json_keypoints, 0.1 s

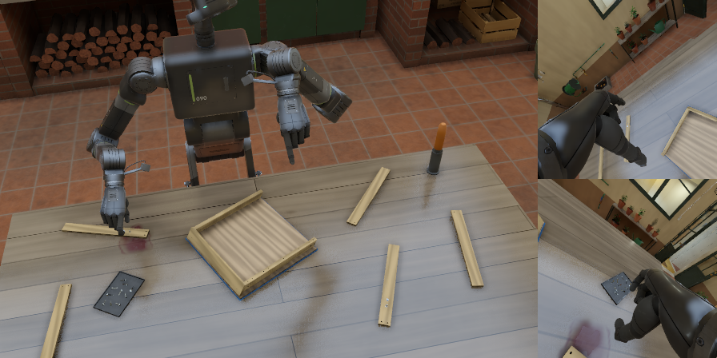R 414 -342 136, 17 0 -99, 98 -12 17, 38, tips 16 9 117, 15 80 111, 6 44 75, -10 40 66, -21 39 59. L 535 170 481, 0 0 -100, -100 0 0, 72, tips 15 12 123, 15 -106 124, 6 -43 74, -10 -40 67, -21 -39 60. Base. Camera 1644 -32 1415, -73 10 -68, 17 98 -4
{"right": {"points": [393.2, -341.6, 254.2, 385.3, -338.2, 131.1, 441.7, -345.0, 140.7], "thumb": [15.7, 9.4, 117.4], "index": [15.5, 80.2, 110.6], "middle": [6.3, 43.7, 74.5], "ring": [-10.2, 39.9, 65.8], "little": [-21.3, 39.3, 59.3]}, "left": {"points": [534.7, 170.2, 600.6, 488.8, 170.2, 480.6, 580.6, 170.4, 480.6], "thumb": [15.1, 12.3, 123.0], "index": [15.4, -105.5, 123.8], "middle": [6.1, -43.4, 74.5], "ring": [-10.1, -40.1, 66.6], "little": [-21.0, -39.1, 60.1]}, "base": [0.0, 0.0, 0.000]}

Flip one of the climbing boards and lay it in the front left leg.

{"right": {"points": [355.6, -365.5, 232.9, 348.0, -362.1, 111.3, 389.2, -369.9, 115.8], "thumb": [16.3, 23.0, 114.7], "index": [17.0, 69.2, 105.7], "middle": [6.3, 43.7, 72.5], "ring": [-10.2, 39.9, 63.8], "little": [-21.2, 39.3, 58.3]}, "left": {"points": [534.6, 170.3, 600.6, 489.0, 170.2, 480.6, 580.3, 170.4, 480.6], "thumb": [15.0, 12.0, 123.1], "index": [15.3, -105.7, 123.9], "middle": [6.0, -43.3, 75.1], "ring": [-10.1, -40.2, 66.3], "little": [-21.1, -38.9, 60.2]}, "base": [0.0, 0.2, 0.000]}
